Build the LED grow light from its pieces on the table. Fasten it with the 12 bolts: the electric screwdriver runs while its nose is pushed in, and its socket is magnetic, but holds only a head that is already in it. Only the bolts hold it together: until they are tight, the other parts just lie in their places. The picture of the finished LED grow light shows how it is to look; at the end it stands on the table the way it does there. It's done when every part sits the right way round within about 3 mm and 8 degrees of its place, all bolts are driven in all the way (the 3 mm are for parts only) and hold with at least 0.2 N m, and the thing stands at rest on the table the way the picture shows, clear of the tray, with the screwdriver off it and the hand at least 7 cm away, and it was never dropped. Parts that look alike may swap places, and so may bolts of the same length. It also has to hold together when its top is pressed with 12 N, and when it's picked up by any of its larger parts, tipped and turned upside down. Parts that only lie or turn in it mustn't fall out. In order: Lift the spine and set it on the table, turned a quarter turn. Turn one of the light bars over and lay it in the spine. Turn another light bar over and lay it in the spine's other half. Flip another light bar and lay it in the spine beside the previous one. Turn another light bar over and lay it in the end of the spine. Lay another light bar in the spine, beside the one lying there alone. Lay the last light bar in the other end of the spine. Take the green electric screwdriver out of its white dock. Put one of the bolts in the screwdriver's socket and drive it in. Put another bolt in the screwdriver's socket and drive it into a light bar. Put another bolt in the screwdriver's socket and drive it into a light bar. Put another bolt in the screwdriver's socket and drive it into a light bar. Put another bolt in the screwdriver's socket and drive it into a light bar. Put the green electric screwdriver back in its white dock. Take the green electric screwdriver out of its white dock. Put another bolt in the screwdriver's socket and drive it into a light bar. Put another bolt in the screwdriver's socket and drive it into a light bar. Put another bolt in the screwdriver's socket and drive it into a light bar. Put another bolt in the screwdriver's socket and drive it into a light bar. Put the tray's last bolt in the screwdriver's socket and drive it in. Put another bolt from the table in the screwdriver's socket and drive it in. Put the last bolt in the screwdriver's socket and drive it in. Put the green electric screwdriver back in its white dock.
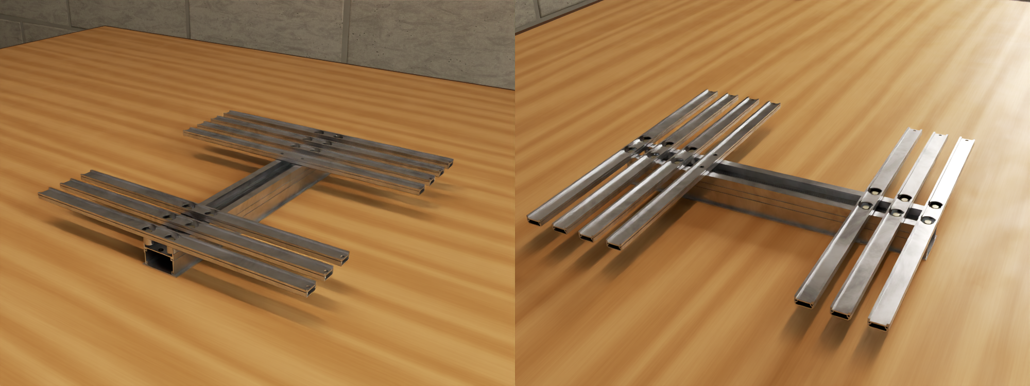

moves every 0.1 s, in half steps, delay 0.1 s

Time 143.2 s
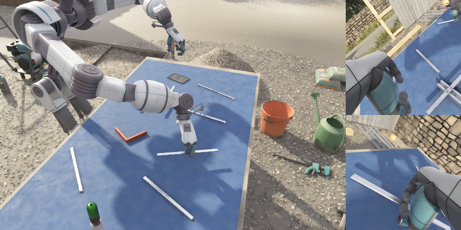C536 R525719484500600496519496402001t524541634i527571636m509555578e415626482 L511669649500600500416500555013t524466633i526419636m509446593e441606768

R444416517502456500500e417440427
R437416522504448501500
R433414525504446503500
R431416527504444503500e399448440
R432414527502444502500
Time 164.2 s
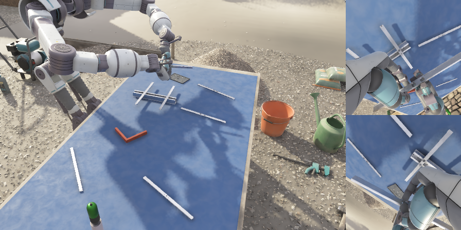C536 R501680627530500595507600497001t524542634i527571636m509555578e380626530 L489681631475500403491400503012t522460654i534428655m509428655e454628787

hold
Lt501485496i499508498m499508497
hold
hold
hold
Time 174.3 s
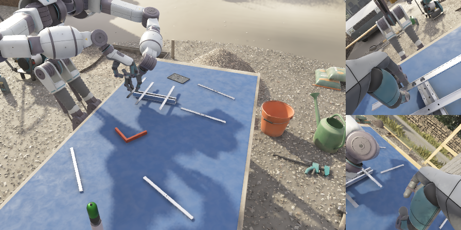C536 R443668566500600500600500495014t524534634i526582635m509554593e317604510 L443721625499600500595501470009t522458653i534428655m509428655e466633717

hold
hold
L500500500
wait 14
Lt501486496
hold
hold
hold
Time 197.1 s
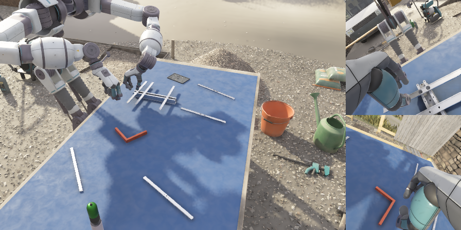C536 R426687533501600501559500419011t524536633i526580635m509554593e304609511 L443717625500600504595502469024t522464653i534420655m509419655e467630715

R458550419497566503500
R456548421496564502500
R453556418497564503500
R457550416499564502500
R459548415497566503500
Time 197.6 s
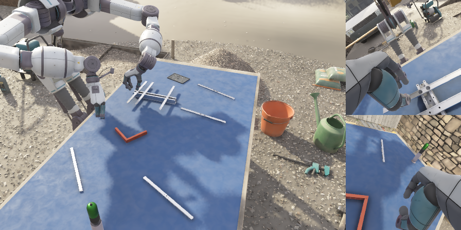C536 R416698515500600500512500401011t524536633i526580635m509554593e306611511 L443717625500600505595502469024t522464653i534420655m509419655e466629714

R457550416496566502500e529506496
R458550419496564502500
R455546412496568502500
R458536409496570502500
R454550417497566503500
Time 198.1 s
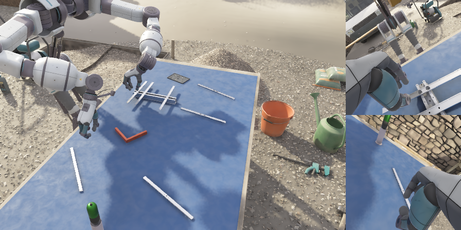C536 R404712491499600499452499412011t524536633i526581635m509554593e312613510 L443716625500600504595501469024t522464653i534420655m509419655e467630715

R456552418497564503500
R459548420499562502500
R464542430499556502500e539512503
R467534439499548502500
R477524455499536502500
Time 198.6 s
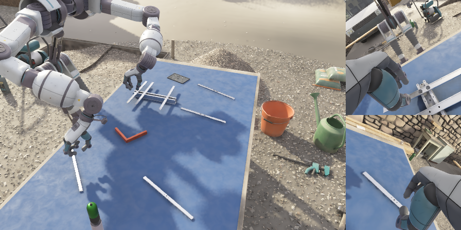C536 R394723472498600499415498448011t524536633i526581635m509554593e320617510 L443716625500600504595501469024t522464653i534420655m509419655e466628714

R481522469497524503500
R495508483497512500500
hold
hold
hold
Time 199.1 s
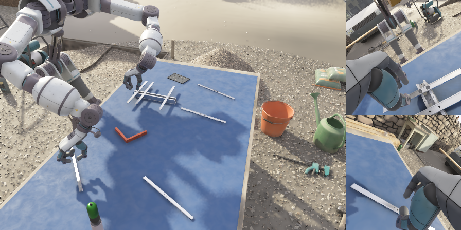C536 R392726468497600499409497458011t524536633i526581635m509554593e323619511 L443717625500600505595502469024t522464653i534420655m509419655e466629714

hold
hold
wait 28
R500502500
R498508499
R498516499
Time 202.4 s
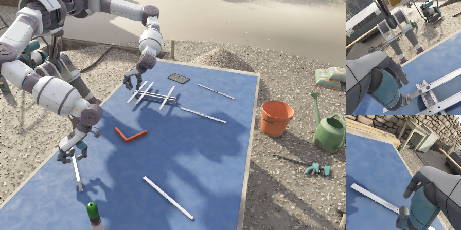C536 R392727468497600498409497458011t524536633i526581635m509554593e323619511 L443717625500600505595502469024t522464653i534420655m509419655e466629714

R500528497
R500536497500498500500
R497540497
R497536497
R498530496500500500500
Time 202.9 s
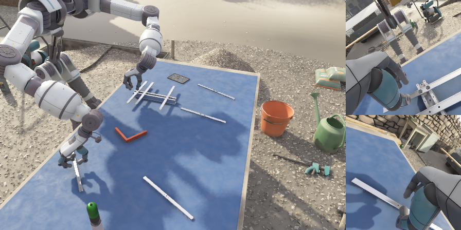C536 R391735468497600499410496457011t524536633i526581635m509554593e326622511 L443717625500600505595502469024t522464653i534420655m509419655e466629714

R501524498
R502518501
R502514501e508500499
R500510500
R500504500
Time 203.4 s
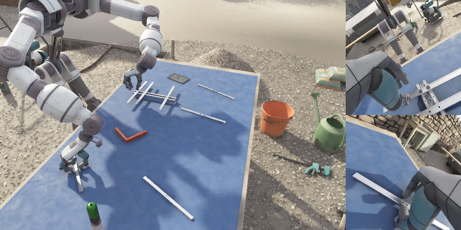C536 R391740468497600499410496457011t524536633i526581635m509554593e329624512 L443717625500600505595502469024t522464653i534420655m509419655e467630715

hold
hold
hold
hold
hold
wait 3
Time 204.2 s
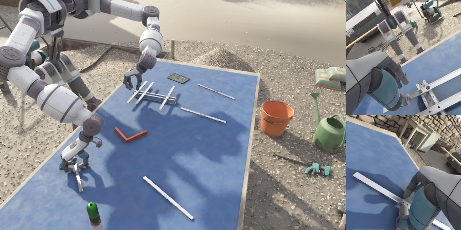C536 R391739468497600499410496457011t524536633i526581635m509554593e328623512 L443717625500600505595502469024t522464653i534420655m509419655e467630714

R500502500
R500504500
R500504500
R500504500
R500504500
R500500500
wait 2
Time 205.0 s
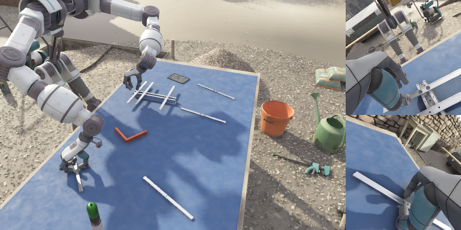C536 R391740468497600499410496457011t524536633i526580635m509554593e329624512 L443717625500600505595502469024t522464653i534420655m509419655e467630714

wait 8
R500498500
Rt500503500i500497500
R500498500t500505500i500495500
Ri501495500
Ri501495500
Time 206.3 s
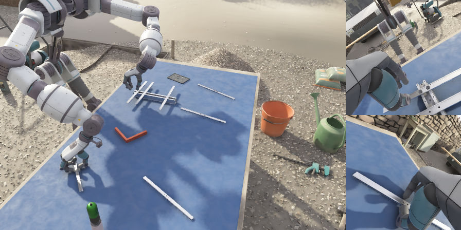C536 R391740468497600499410496457005t524540633i527576635m509554593e328624512 L443717625500600505595502469024t522464653i534420655m509419655e467630714

Rt500502500i501495500
Ri500495500
Rt500503500i500495500
Rt500499500i500499500
R500500500t500501499i500498498m500500499
Rt501504498i501496497m500499496
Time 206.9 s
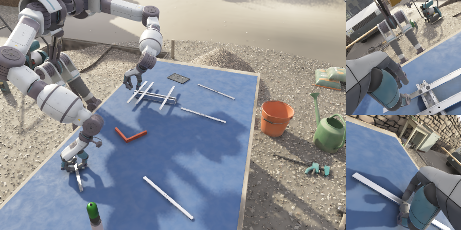C536 R391739468497600499410496457001t524541633i527571635m509554592e328624512 L443717625500600505595502469024t522464653i534420655m509419655e467630714

hold
Rt501506498i501495498m500500496
Rm500500496
Rm500500496
Rm500500496
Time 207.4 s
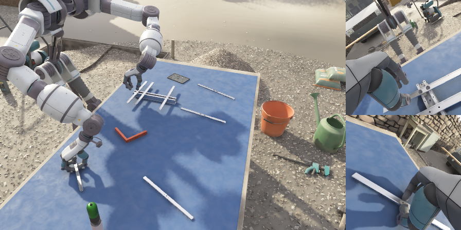C536 R391739468497600499410496457001t524541633i527571635m509554585e328624512 L443717625500600505595502469024t522464653i534420655m509419655e467630715

Rm500500496
Rm500500496
Rm500500497
Rm500501497
hold
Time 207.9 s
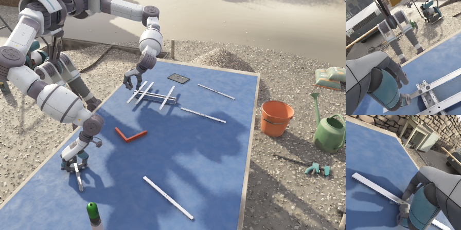C536 R391739468497600499410496457001t524541633i527571635m509555579e328624512 L443717625500600505595502469024t522464653i534420655m509419655e467630714

Rm500502499
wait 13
L502500501500496500500
R500498500 L504498501500492500500m500501500
R500494500 L510494503500482500500t500503500i500497500m500497500
R500490500t500505498 L515490507500472500500t500505500i500495500m500495500
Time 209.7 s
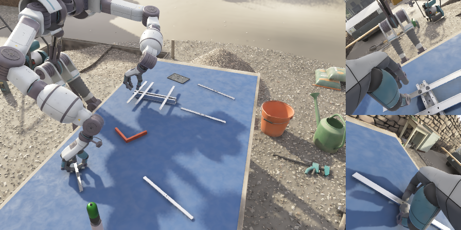C536 R391739467497600499410496457001t524542633i527571635m509556579e328623512 L444716625500600505597502475025t522465653i534419655m509419655e467630716

R500480500t500504498i500496498 L521488512498458499500e505494553
R500468500i500497499m500499501 L527486514498448499500
R502456501m500499503 L530484514498440499500
R502448504 L530484514498436499500e502492579
R507444511503498497500t500503499m500500502 L533482514498436499500
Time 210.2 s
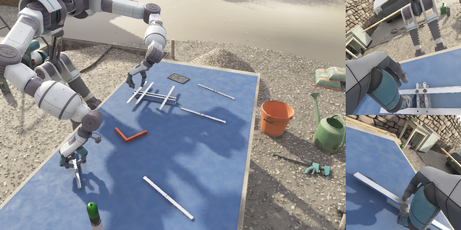C536 R391730468497600498410496457001t524542633i527571636m509555581e324620511 L450713628499600504598500520034t521469653i534415655m509415655e468628732

R515444523507496495500i501496498 L534482515498436499500e499482584
R527452540509494492500m500500501 L531484515497434500500
R540458556513494490500 L531482515498434499500
R550466569517492485500 L531482515497436497500e492474576
R551474577518490484500 L534482515497436497500
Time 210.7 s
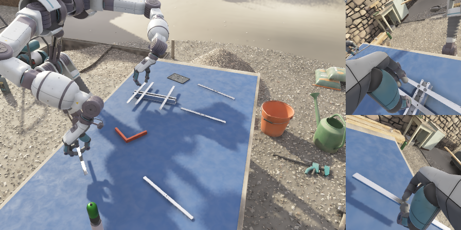C536 R401718481506599509413510452001t524542633i527571636m509555583e319616510 L459708632499600503568499573034t521469653i534415655m509415655e467623751

R554478583520490482500e496488499 L534482515497436497500
R557478585520490482500 L531482515498436499500e490458559
R560476585521488481500 L531482515498434499500
R556478584522488482500 L531482515497434497500
R557478582522490482500 L531482515497436497500e491446536
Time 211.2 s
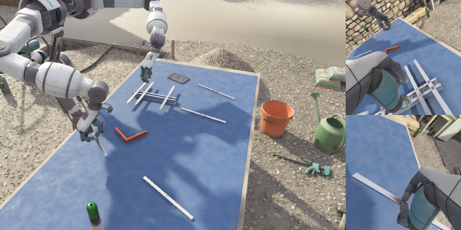C536 R415712503519595526421531447001t524542633i527571636m509555583e319615510 L468703635498600502517499598034t521469653i534415655m509415655e465613765

R558480581520490482500 L530482514497438497500e489470535
R560480582520490482500 L531484512498438499500e488502534
R557480582520488482500 L531486512500438500500
R560476582521488481500 L535482513501440506500
R560478582521490481500e520498501 L535482513500442513500
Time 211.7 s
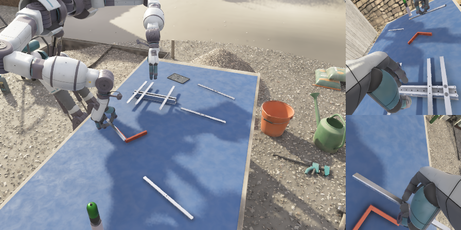C536 R430706525530585543432550447001t524542633i527571636m509555583e323615510 L476699639495600500465498594034t521469653i534415655m509415655e462611773

R560480582522490482500 L534484515499446523500
R562480582521490481500 L535484513499452533500
R561480583521488481500 L537486515498454540500
R563480585521488481500t500505499i501494497m500500499e530504504 L540488514497456544500e495502509
R560480585520490482500m500500498 L537490517496456546500
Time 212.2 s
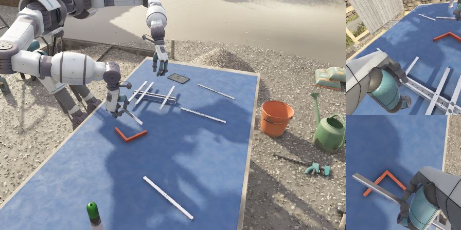C536 R446700547537571560446569451000t524542633i527571636m509555582e330616511 L483695642464593491432481571034t521469653i534415655m509415655e461613776

R560480585521490481500t500505498m500500497 L537486517493456546500
R559482586521490481500 L536490519495456547500
R561480586521490481500m500501498e539510506 L537488518495458547500e497510510
R561480586520490482500 L533490517496458546500
R561482583521488481500 L533490519496456546500
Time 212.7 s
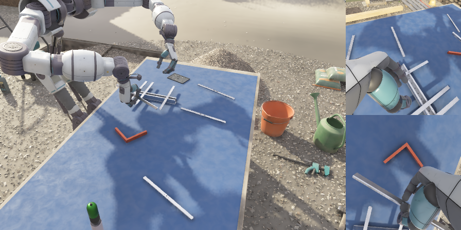C536 R461695569540554574462583459001t524542633i527571636m509556579e340618512 L491691645438571468424453544034t521469653i534415655m509415655e460616779

R561478583521488481500 L532490518496456546500
R560480585521490481500 L530490520495456547500
R561480586521490481500e549518516 L529492518495458547500
R561482586521490481500 L529490518495456547500
R563482585520490482500 L529490518496456546500
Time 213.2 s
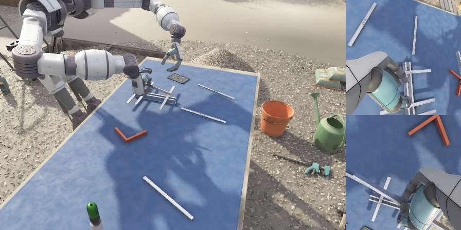C536 R475688589540536584478593471001t524542633i527571636m509556579e352623516 L498687648431544442435427522034t521469653i534415655m509415655e457620782

R561488586520490482500 L526494519496456546500
R563484587521490481500e555532524 L526490519493458546500e491508521
R563482587521490481500 L525490520495458547500
R561482586520492482500 L523490519496456546500
R560482585518492481500 L523488516496456546500
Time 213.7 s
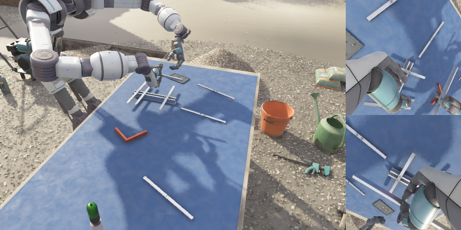C536 R490683611535515592494599486001t524542633i527571636m509556579e366632523 L505684652446516417465407505034t521469653i534415655m509415655e455622787

R553486577517492483500 L519492515494462542500
R546488564515494484500e543532533 L516492513497468536500
R536490547512496489500 L512494510497474526500
R524494530508498494500 L509494505498482519500
R512500517505498497500 L503500503498492512500
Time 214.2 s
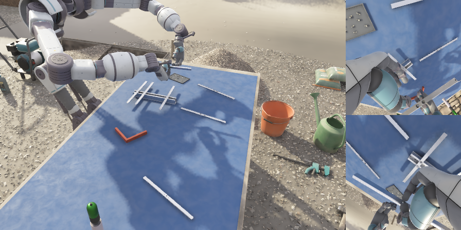C536 R500680627530501595506600497001t524542633i527571636m509556579e376639530 L510681654469500405493400502034t521469653i534415655m509415655e452623792

hold
Ri501493496 L500500500500500500500
L498500499
hold
hold
hold
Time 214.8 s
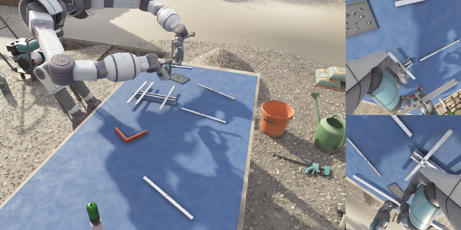C536 R501680627530500595507600498001t524542633i527571636m509556579e377640531 L510681654469500405493400502034t521469653i534415655m509415655e452624792

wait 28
Rt500504499
hold
hold
Rt500505498
hold
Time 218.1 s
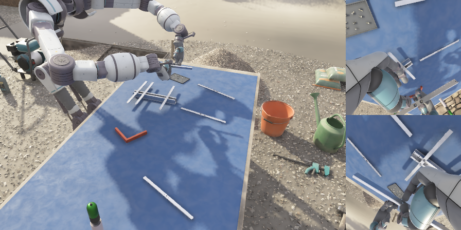C536 R501680627530500595507600498001t524542634i527570636m509556579e377640531 L510681654469500405493400502034t521469653i534415655m509415655e452624792

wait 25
L497500497
L492500494
L481498485502498501500
L466496472504498501500e504482498
L453494462504498501500t500499500i500501500m500501500
L443492453504498501500
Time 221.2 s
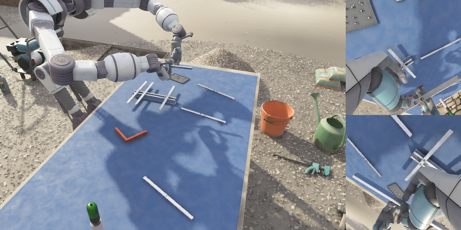C536 R501680627530500595507600498001t524542634i527570636m509556579e377640531 L502680648470502405494400500033t522469653i534415655m509415655e452621791

L442494450506498502500
L447492451506498502500e514474483
L457494457504498501500
L469498465
L481500472
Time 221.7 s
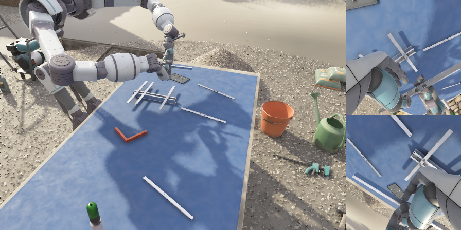C536 R501680627530500595507600498001t524542634i527570636m509556579e377640531 L492679638472504404495400497032t522469653i534416655m509415655e455617788

L489502478
L494500479
Ri501494497 L495500481
L495500483
L496500489
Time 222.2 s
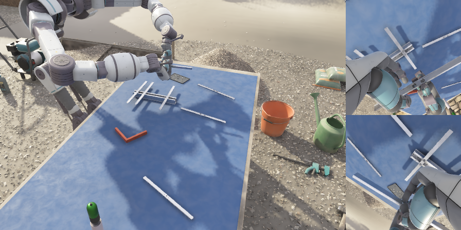C536 R501680627530500595507600498001t524542634i527570636m509556579e377640531 L490679633472505404495400497032t522469653i534416655m509415655e457617784

L497500495
hold
L500500500
hold
hold
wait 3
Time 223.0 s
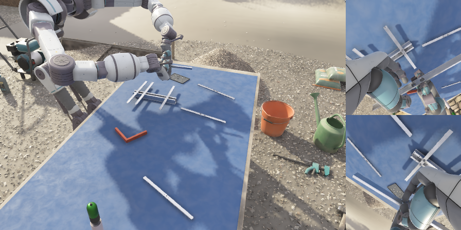C536 R501680627530500595507600498001t524542634i527570636m509556579e377640531 L489679632472505404495400497032t522468653i534416655m509416655e457617784

Lt500499500i500501500m500501500
Lt500496500i500505500m500505500
Lt500495500i500506500m500506500
Lt500495500i500506500m500506500
Lt500495500i500506500m500506500
Lt500495500i500506500m500506500
Lt500495500i500506500m500506500
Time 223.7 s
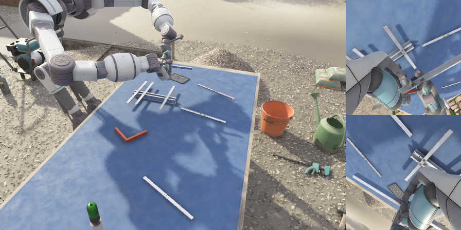C536 R501680627530500595507600498001t524542634i527570636m509556579e377640531 L489679632472505404495400497017t522462653i534425655m509424655e457617784

Lt499495500i500506500m500506500
Lt500497499i499503499m500502499
Lt500491497i499504498m500504497
Lt501486495i498506497m499505496
Lt501485495i499507497m499506497
